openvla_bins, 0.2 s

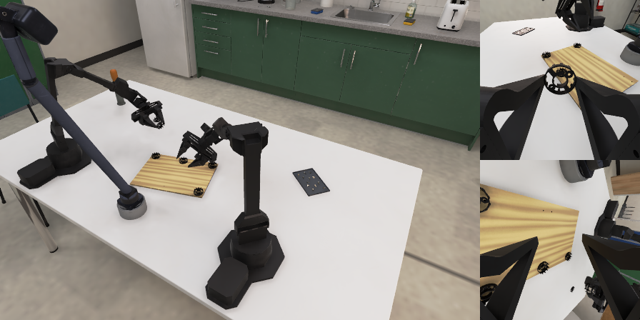R -213 2 1207, -72 52 45, -69 -55 -47, 56. L -360 -159 1401, 68 69 -25, -70 50 -51, 37. Camera 1633, 0 -79 -62

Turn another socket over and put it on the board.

129 112 131 122 134 155 217 147 129 107 105 134 116 127
